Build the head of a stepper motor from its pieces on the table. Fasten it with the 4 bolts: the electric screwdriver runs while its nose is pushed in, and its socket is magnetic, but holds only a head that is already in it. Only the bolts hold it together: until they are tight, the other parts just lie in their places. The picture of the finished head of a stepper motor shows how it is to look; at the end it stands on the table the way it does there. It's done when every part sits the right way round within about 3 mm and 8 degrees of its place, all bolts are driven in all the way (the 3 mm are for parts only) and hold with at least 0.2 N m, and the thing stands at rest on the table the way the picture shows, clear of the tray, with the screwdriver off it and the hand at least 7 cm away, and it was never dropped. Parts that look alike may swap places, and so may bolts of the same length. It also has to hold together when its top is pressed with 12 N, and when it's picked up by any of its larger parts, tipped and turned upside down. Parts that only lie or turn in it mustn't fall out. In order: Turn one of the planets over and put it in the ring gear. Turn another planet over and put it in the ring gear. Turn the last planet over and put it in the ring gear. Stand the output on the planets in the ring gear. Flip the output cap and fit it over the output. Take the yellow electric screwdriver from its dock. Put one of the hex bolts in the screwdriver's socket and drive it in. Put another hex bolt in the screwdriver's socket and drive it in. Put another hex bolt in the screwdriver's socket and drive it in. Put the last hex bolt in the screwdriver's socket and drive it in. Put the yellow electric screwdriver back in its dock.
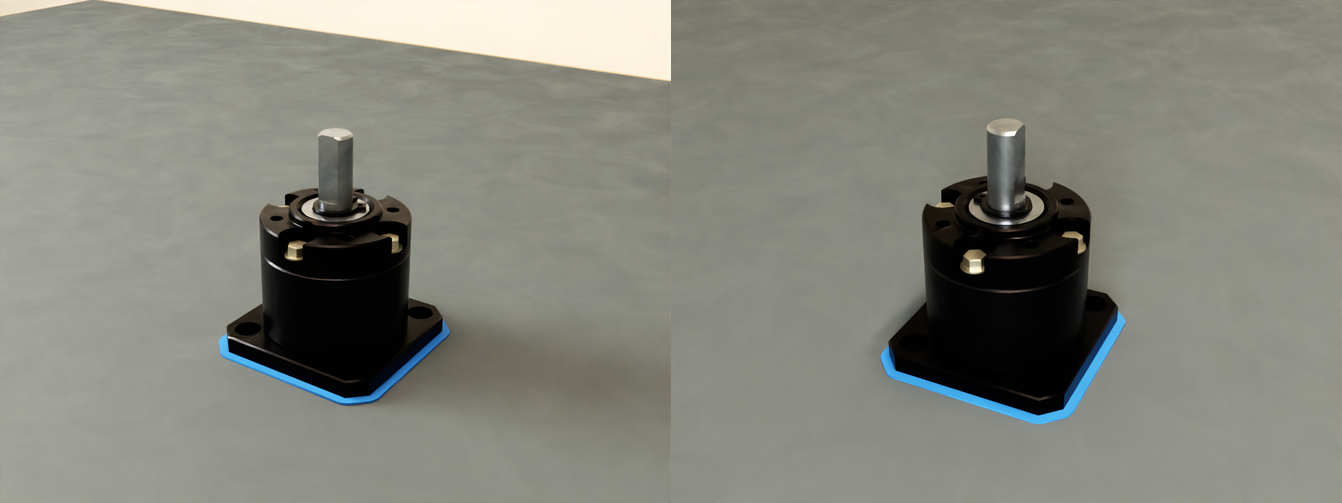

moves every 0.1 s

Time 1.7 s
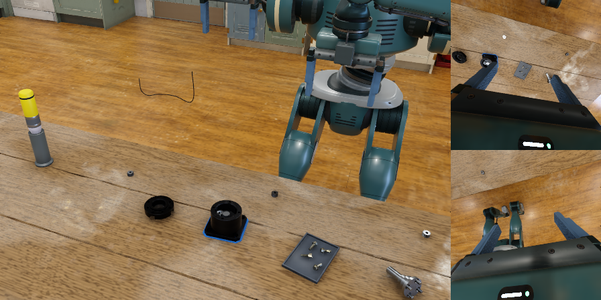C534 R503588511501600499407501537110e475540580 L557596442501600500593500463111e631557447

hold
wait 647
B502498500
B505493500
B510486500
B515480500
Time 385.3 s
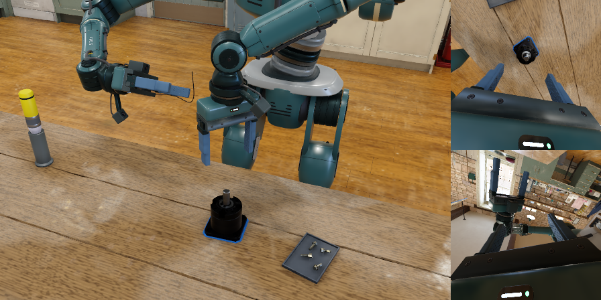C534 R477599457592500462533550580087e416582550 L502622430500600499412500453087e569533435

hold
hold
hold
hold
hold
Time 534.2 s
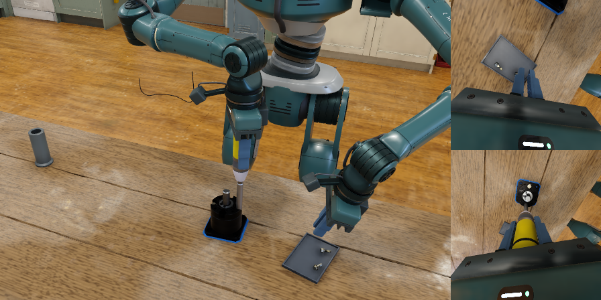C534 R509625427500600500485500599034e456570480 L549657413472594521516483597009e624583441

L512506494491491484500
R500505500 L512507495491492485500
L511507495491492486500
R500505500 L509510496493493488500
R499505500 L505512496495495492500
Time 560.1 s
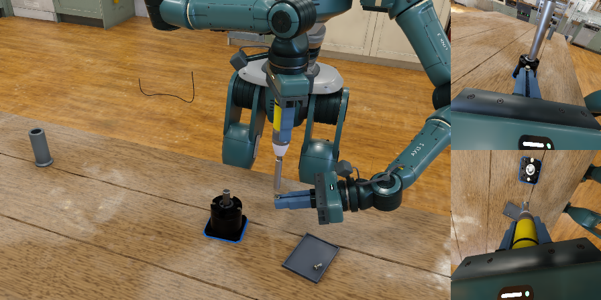C534 R527606423500600500485500599034e472560473 L527646423403521513513499599004e630606465

L499493502
hold
hold
L500499500
hold
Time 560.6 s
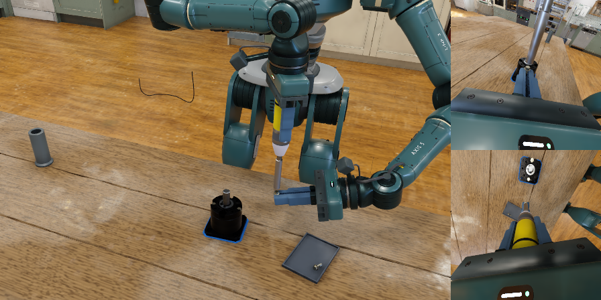C534 R527606423500600500485500599034e472560473 L527644423403520512513499599004e631606466

hold
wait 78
R500501500
R500503500
R501505500
R501505500
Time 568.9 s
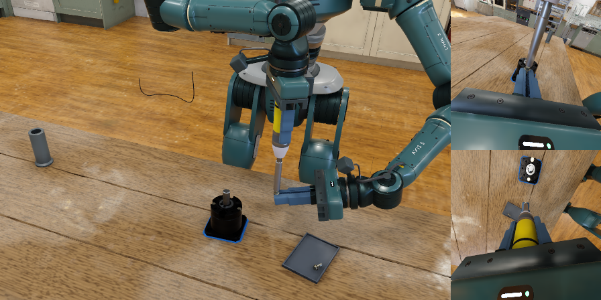C534 R527607423500600500486500599034e472560473 L527644423403520513513499599004e631606466

R501505500
R500505500
R500505500
R500505500 L499498500
R500505500
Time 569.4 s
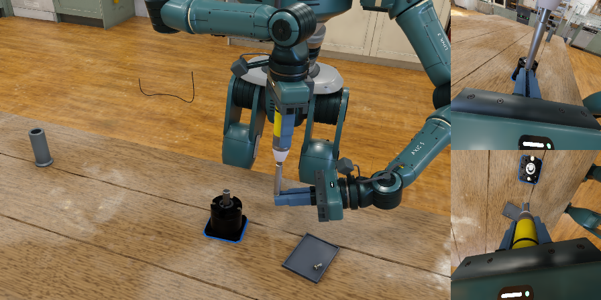C534 R528609423500600500485500599034e472561473 L527645423403521512513499599004e631606466

hold
hold
hold
L500498500500500501500
L500498500
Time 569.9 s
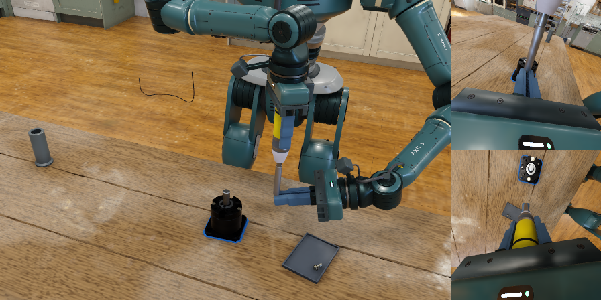C534 R528610423500600500485500599034e472562473 L527645423403520513513500599004e631606466

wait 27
R500501500
hold
R500500500 L500499500500500500514
R500499500 L500499500500500500513
R500499500
